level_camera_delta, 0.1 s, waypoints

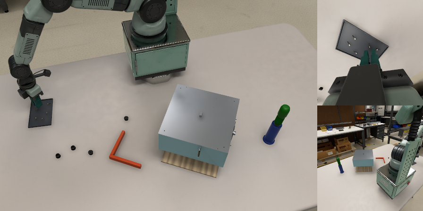R -526 1046 839, 0 100 0, -77 0 64, 10. Camera 1085, 0 78 62, 100 0 0

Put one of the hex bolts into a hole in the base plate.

R503516502500505500500
